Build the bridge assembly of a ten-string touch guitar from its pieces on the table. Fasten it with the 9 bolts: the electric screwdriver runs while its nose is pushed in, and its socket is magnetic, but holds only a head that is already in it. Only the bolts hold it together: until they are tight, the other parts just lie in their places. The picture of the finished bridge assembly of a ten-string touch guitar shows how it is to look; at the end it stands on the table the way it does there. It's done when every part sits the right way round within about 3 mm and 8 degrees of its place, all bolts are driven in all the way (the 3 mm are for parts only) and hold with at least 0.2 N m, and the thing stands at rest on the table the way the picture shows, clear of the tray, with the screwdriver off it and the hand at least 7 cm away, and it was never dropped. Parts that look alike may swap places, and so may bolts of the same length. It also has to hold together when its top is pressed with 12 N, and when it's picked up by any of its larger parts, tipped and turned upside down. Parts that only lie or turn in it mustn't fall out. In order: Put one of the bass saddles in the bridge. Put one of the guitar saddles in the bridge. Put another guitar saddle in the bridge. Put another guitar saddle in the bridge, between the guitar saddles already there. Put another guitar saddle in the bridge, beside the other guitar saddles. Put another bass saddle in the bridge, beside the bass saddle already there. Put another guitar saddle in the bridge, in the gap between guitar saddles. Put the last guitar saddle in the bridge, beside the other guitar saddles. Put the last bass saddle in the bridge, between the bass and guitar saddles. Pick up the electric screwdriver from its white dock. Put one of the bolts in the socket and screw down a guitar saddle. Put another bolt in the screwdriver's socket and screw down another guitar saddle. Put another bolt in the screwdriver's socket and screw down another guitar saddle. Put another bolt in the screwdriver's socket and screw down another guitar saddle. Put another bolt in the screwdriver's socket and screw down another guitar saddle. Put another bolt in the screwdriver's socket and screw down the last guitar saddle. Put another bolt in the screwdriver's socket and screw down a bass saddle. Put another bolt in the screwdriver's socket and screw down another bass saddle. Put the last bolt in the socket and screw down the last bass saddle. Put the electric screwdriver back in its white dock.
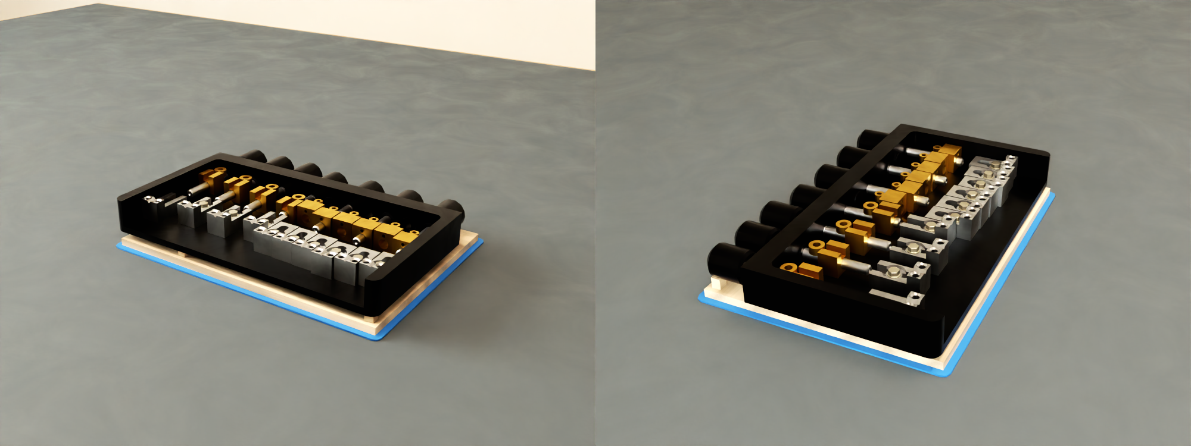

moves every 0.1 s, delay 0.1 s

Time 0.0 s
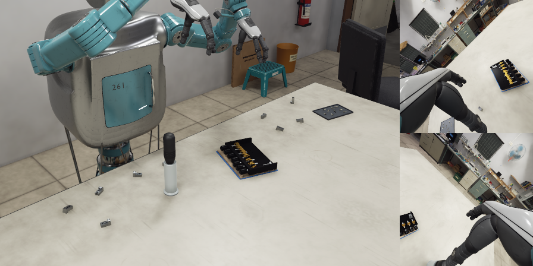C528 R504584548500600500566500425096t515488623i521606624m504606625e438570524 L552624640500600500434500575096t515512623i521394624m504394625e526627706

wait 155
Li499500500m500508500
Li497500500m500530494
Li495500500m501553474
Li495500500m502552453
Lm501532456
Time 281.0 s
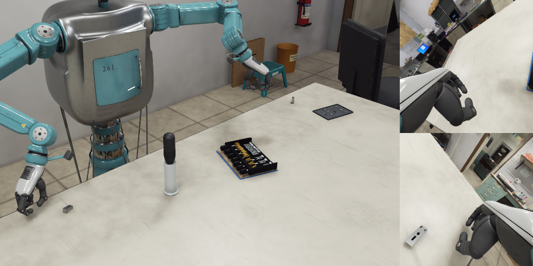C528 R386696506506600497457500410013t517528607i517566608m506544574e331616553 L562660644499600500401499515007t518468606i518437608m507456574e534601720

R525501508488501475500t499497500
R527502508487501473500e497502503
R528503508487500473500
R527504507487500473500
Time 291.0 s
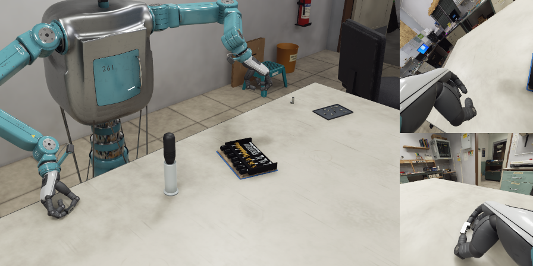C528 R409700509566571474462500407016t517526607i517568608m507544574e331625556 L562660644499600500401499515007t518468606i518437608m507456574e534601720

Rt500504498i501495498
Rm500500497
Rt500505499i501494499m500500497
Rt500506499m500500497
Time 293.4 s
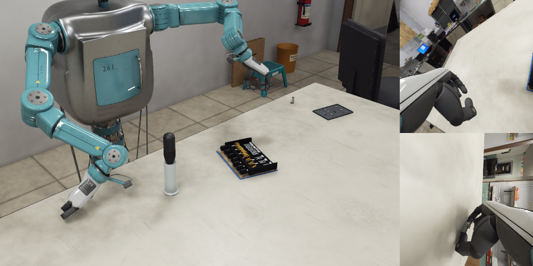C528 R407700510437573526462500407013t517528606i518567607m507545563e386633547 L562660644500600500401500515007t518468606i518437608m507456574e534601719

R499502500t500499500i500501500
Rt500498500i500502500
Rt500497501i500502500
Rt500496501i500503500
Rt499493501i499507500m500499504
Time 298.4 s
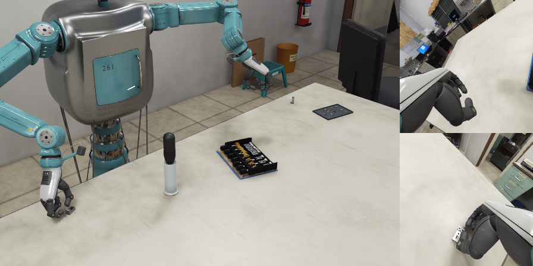C528 R407698507529595513465523409006t518532606i518562608m507543574e338619550 L562660644499600500401500515007t518468606i518437608m507456574e534601719

R501506500
R500505500
hold
R499502500
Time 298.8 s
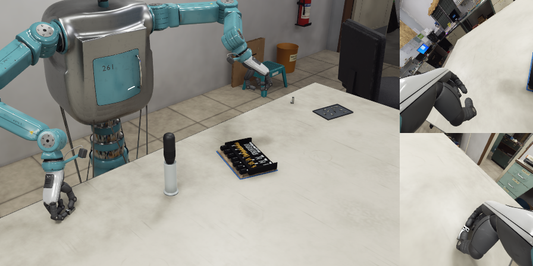C528 R408700507531594513465524409006t518532606i518562608m507543574e339621550 L562660644499600500401499515007t518468606i518437608m507456574e534601719

Rt500502500i500498500
Ri500498499m500500499
Rt500504499i501496499m500500497
R500502500t500505498i501495498
Rt500503499i500498499m500500497
Rt500504499i500497499m500500497
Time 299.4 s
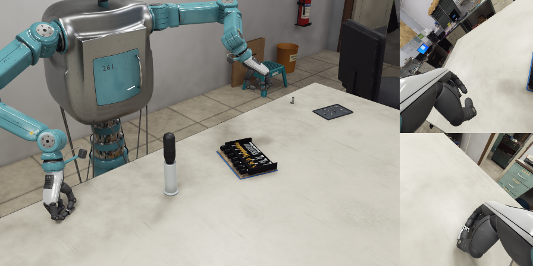C528 R408700507531594513465524409001t518535605i519559607m507543572e339621550 L562660644499600500401499515007t518468606i518437608m507456574e534601719

Rm500500497
Rm500500497
Rt500503499i500497499m500500497
Ri501496499m500500497
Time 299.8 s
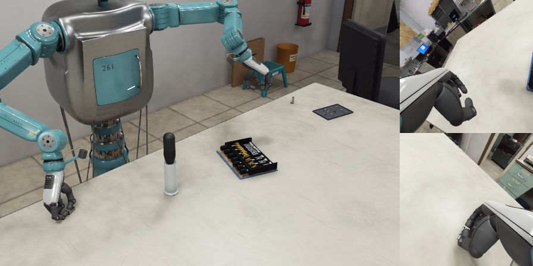C528 R408700507531594513465524409000t518537604i519558606m507543568e339621550 L562660644499600500401500515007t518468606i518437608m507456574e534601719

Rm500500497
Rm500500497
Rt500504499m500501498
R500501500i500496498m500501498
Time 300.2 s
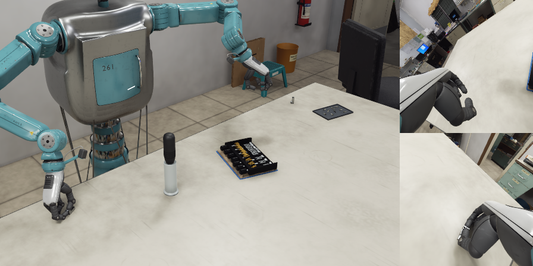C528 R408700507531594513465524409000t518537604i519557607m507543565e339621550 L562660644499600500401500515007t518468606i518437608m507456574e534601719

Rm500501499
Rm500501499
R500496501
R500490501
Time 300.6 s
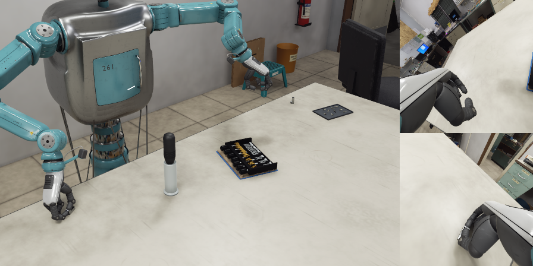C528 R408700507531594513465524409000t518538604i519557607m507545563e339621550 L562660644499600500401499515007t518468606i518437608m507456574e534601719

R500474499i501495498
R501459499t500503499
R501457500
R500467501t500504499
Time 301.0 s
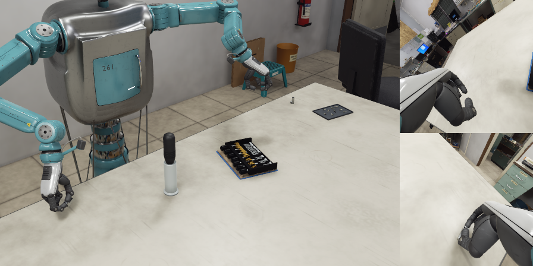C528 R408690507531594513465524409000t518538605i519556607m507545563e337617550 L562660644499600500401500515007t518468606i518437608m507456574e534601719

R500481501
Ri501495497
hold
hold
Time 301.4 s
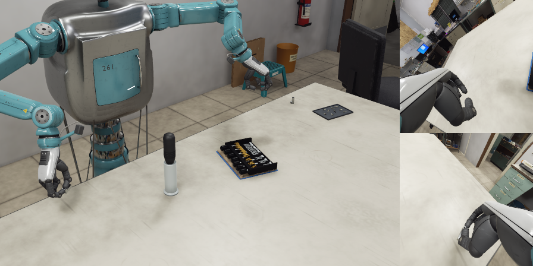C528 R408681508531594513465524409000t518538605i519556607m507545563e335614551 L562660644499600500401500515007t518468606i518437608m507456574e534601719

hold
hold
B500502500
B501509500
B502518500
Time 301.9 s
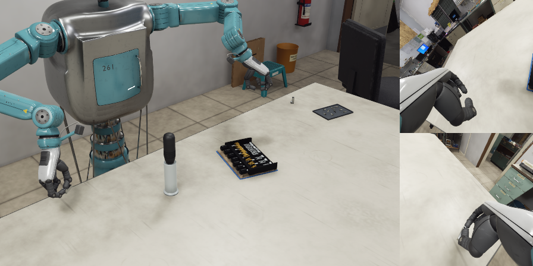C528 R409681508531594513465524409000t518538606i519556607m507545563e335614551 L562660644500600500401500515007t518468606i518437608m507456574e534601720

B503527500
B504536501
B505543501
B506550500
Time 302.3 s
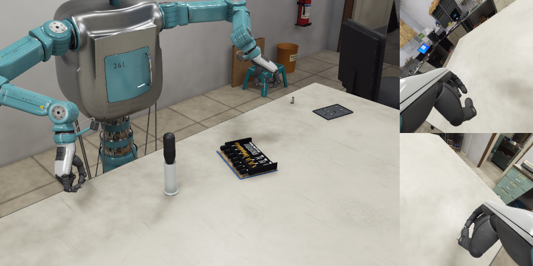C528 R420681516531594513465524409000t518538606i519556607m507545563e344614557 L573660652500600500401500515007t518468606i518437608m507456574e543601726

B506556500
B506561501
B507564501
B508566500
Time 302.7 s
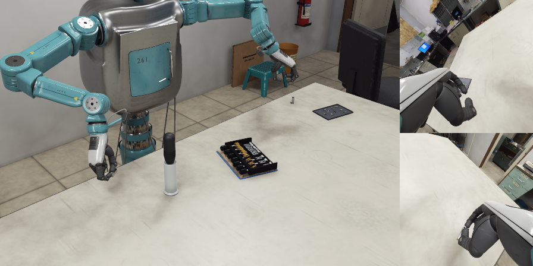C528 R441681531531594513465524409000t518538606i519556607m507545563e365614571 L594660667500600500401500514007t518468606i518437608m507456574e563601741

B508567500
B507567501
B507566501
B507563501
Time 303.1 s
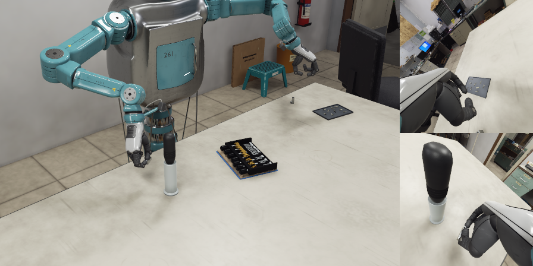C528 R466681548530594513465524409000t518538606i519556607m507545563e389614589 L618660685499600500401499514007t518468606i518437608m507456574e587601758

B506558500
B506552500
B505546501
B504540501
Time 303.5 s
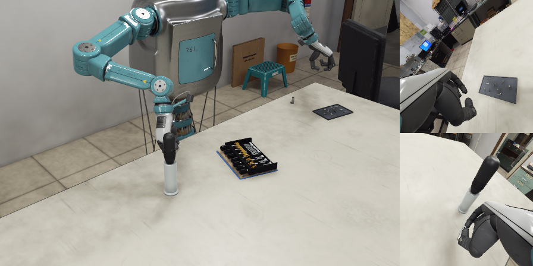C528 R486681563530594513466524409000t518538606i519556607m507545563e411614604 L639660700499600500401499514007t518468606i518437608m507456574e609601774

B504532500
B503523500
B501513500
hold
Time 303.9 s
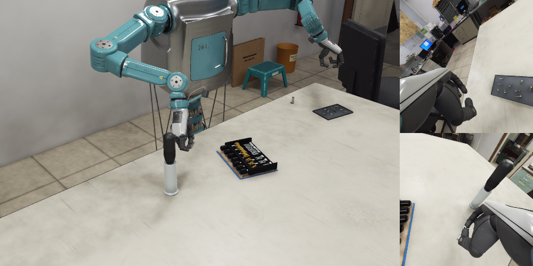C528 R497681571530594513466524409000t518538606i519556607m507545563e423614613 L650661708499600500401499514007t518468606i518437608m507456574e621601783

Ri501494497
hold
hold
hold
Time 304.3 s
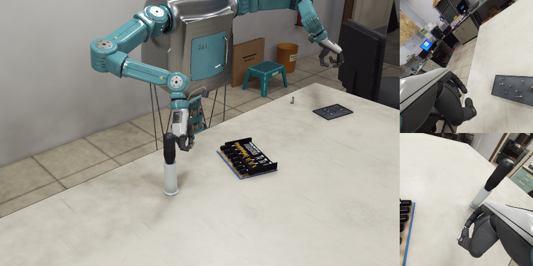C528 R497681571530594513466524409000t518538606i519556608m507545563e424614613 L649660708499600500401500514007t518468606i518437608m507456574e621601783

hold
hold
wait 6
R502499501500497500500
R507496503501490500500
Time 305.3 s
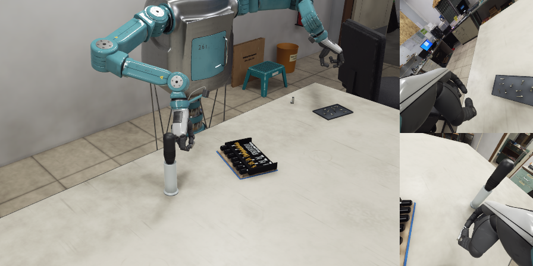C528 R497681571530594513466524409000t518538606i519556608m507545563e424614613 L650660708499600500401499514007t518468606i518437608m507456574e621601783

R514493506502483499500
R520491509502476499500
R524491512503471499500
R526493514503469499500
